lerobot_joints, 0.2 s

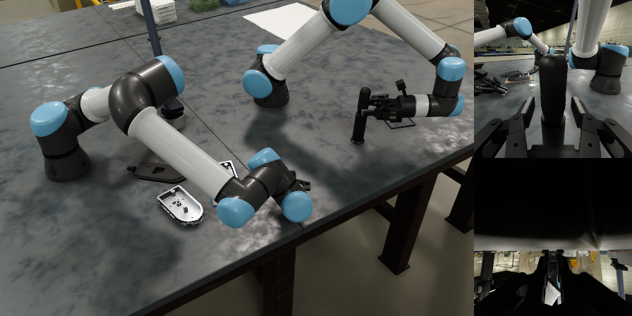R joints 25 62 50 67 44 35, 550 154 26, -76 43 -49, -50 -87 0, 13. L joints -40 44 80 37 75 0, 487 520 139, -57 -82 -3, -82 57 0, 58. Camera 1306 -400 865, -70 36 -62, 49 87 -5
{"right_j1.pos": 25.5, "right_j2.pos": 62.1, "right_j3.pos": 50.1, "right_j4.pos": 66.8, "right_j5.pos": 44.1, "right_j6.pos": 35.3, "right_grip.pos": 15, "left_j1.pos": -40.0, "left_j2.pos": 44.2, "left_j3.pos": 80.2, "left_j4.pos": 36.5, "left_j5.pos": 74.9, "left_j6.pos": 0.4, "left_grip.pos": 68}

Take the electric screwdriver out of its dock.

{"right_j1.pos": 25.5, "right_j2.pos": 62.0, "right_j3.pos": 50.1, "right_j4.pos": 66.8, "right_j5.pos": 44.1, "right_j6.pos": 35.4, "right_grip.pos": 0, "left_j1.pos": -39.9, "left_j2.pos": 44.1, "left_j3.pos": 80.3, "left_j4.pos": 36.6, "left_j5.pos": 74.9, "left_j6.pos": 0.5, "left_grip.pos": 68}
